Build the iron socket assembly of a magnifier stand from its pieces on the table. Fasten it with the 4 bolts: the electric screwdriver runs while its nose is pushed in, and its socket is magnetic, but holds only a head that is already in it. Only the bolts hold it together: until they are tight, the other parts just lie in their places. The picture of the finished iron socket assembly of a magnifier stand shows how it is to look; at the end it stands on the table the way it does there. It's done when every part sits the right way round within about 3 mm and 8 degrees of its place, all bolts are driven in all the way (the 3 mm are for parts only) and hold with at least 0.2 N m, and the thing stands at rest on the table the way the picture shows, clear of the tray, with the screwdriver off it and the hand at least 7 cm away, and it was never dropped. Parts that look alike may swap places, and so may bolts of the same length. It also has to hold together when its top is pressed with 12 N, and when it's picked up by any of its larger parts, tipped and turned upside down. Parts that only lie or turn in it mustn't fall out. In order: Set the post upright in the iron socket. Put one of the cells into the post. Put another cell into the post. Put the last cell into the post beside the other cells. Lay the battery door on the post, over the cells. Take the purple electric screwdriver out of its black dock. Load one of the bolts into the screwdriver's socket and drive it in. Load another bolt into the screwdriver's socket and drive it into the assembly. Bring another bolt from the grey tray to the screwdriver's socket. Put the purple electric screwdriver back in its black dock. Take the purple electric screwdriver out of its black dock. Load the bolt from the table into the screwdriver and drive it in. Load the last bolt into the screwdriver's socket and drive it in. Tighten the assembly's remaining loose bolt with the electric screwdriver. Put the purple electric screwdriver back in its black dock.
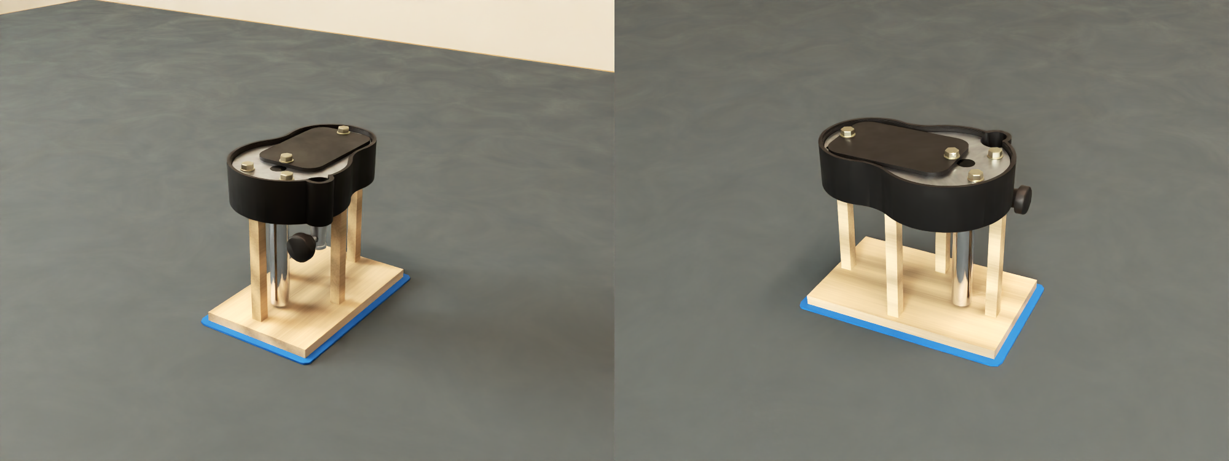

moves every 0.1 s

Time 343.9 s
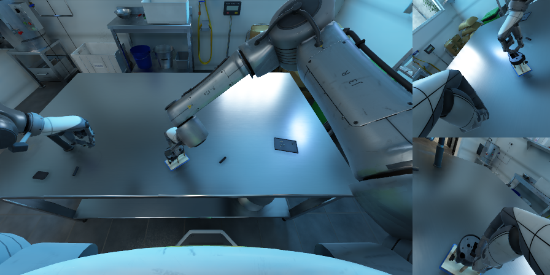C552 R468639341490599495439497579000t519544622i520555623m507548568r489547560e550528335 L398614331500600500436500423000t518453632i518446635m507451567r489453560e353521240 E500552

Rt501508497 Lt504466480
Rt501508497 Lt504466480
Rt501507497 Lt504466480
Rt501507497 Lt504466480
Rt501507497 Lt504466480
Rt501507497 Lt504466480
Rt501507497 Lt504466480
Rt501507497 Lt504466480
Rt501507497 Lt504466480
Rt501507497 Lt504466480
Rt501507497 Lt504466480
Rt501507497 Lt504466480
Rt501507497 Lt504466480
Rt501507497 Lt504466480
Rt501507497 Lt504466480
Rt501507497 Lt504466480
Rt501507498 Lt504466480
Rt501507498 Lt504466480
Lt504466480
Rt501508497 Lt504466480
Rt501508497 Lt504466480
Rt501508497 Lt504466480
Rt501507497 Lt504466480
Rt501507497 Lt504466480
Rt501507497 Lt504466480
Rt501507497 Lt504466480
Rt501507497 Lt504466480
Rt501507497 Lt504466480
Rt501507497 Lt504466480
Rt501507497 Lt504466480
Rt501507497 Lt504466480
Rt501507497 Lt504466480
Rt501507497 Lt504466480
Rt501507497 Lt504466480
Rt501507497 Lt504466480
Rt501507497 Lt504466480
Rt501507498 Lt504466480
Rt501507498 Lt504466480
Lt504466480
Rt501508497 Lt504466480
Rt501508497 Lt504466480
Rt501508497 Lt504466480
Rt501507497 Lt504466480
Rt501507497 Lt504466480
Rt501507497 Lt504466480
Rt501507497 Lt504466480
Rt501507497 Lt504466480
Rt501507497 Lt504466480
Rt501507497 Lt504466480
Rt501507497 Lt504466480
Rt501507497 Lt504466480
Rt501507497 Lt504466480
Rt501507497 Lt504466480
Rt501507497 Lt504466480
Rt501507497 Lt504466480
Rt501507497 Lt504466480
Rt501507498 Lt504466480
Rt501507498 Lt504466480
Lt504466480
Rt501508497 Lt504466480
Rt501508497 Lt504466480
Rt501508497 Lt504466480
Rt501507497 Lt504466480
Rt501507497 Lt504466480
Rt501507497 Lt504466480
Rt501507497 Lt504466480
Rt501507497 Lt504466480
Rt501507497 Lt504466480
Rt501507497 Lt504466480
Rt501507497 Lt504466480
Rt501507497 Lt504466480
Rt501507497 Lt504466480
Rt501507497 Lt504466480
Rt501507497 Lt504466480
Rt501507497 Lt504466480
Rt501507497 Lt504466480
Rt501507498 Lt504466480
Rt501507498 Lt504466480
Lt504466480
Rt501508497 Lt504466480
Rt501508497 Lt504466480
Rt501508497 Lt504466480
Rt501507497 Lt504466480
Rt501507497 Lt504466480
Rt501507497 Lt504466480
Rt501507497 Lt504466480
Rt501507497 Lt504466480
Rt501507497 Lt504466480
Rt501507497 Lt504466480
Rt501507497 Lt504466480
Rt501507497 Lt504466480
Rt501507497 Lt504466480
Rt501507497 Lt504466480
Rt501507497 Lt504466480
Rt501507497 Lt504466480
Rt501507497 Lt504466480
Rt501507498 Lt504466480
Rt501507498 Lt504466480
Lt504466480
Rt501508497 Lt504466480
Rt501508497 Lt504466480
Rt501508497 Lt504466480
Rt501507497 Lt504466480
Rt501507497 Lt504466480
Rt501507497 Lt504466480
Rt501507497 Lt504466480
Rt501507497 Lt504466480
Rt501507497 Lt504466480
Rt501507497 Lt504466480
Rt501507497 Lt504466480
Rt501507497 Lt504466480
Rt501507497 Lt504466480
Rt501507497 Lt504466480
Rt501507497 Lt504466480
Rt501507497 Lt504466480
Rt501507497 Lt504466480
Rt501507498 Lt504466480
Rt501507498 Lt504466480
Lt504466480
Rt501508497 Lt504466480
Rt501508497 Lt504466480
Rt501508497 Lt504466480
Rt501507497 Lt504466480
Rt501507497 Lt504466480
Rt501507497 Lt504466480
Rt501507497 Lt504466480
Rt501507497 Lt504466480
Rt501507497 Lt504466480
Rt501507497 Lt504466480
Rt501507497 Lt504466480
Rt501507497 Lt504466480
Rt501507497 Lt504466480
Rt501507497 Lt504466480
Rt501507497 Lt504466480
R501498498t500507498r500500501 L502497499t504466480
R502495498t500504499i501497498m500500502r500499504 L502489499t504466480
R508491497t499500500i500501500m499499508r500497508e503489499 L502480498t504466480
R523485496t499496500i499506500m499499507r500499507 L502470498t504466480
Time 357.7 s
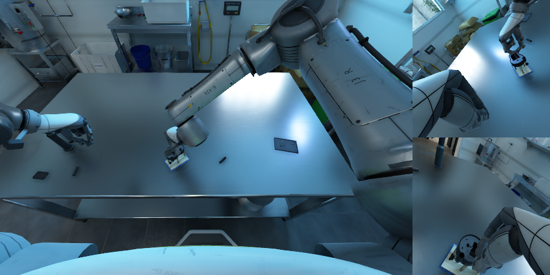C552 R470638340490599495439498579000t519544622i520556624m507548570r489545564e551526335 L398610331500600500436500423000t518453632i518446635m507451567r489453560e353521238 E500552

R537481495i499506500m499499509r500499506 L502462498t504466480
R546482493r500499505 L503459499t504466480
R550483492 L502461500t504466480
R550485492t500499500m500501502 L501470499t504466480
